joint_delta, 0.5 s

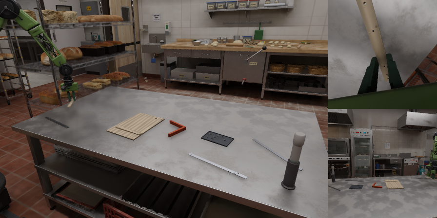R joints -18 46 108 0 26 -77, 796 234 59, 0 0 -100, -100 -8 0, 20. Torso joints 621. Base. Camera 1361 -1342 601, 7 92 -38, 100 -8 -3

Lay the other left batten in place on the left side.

R500495497500508500490 B500500500
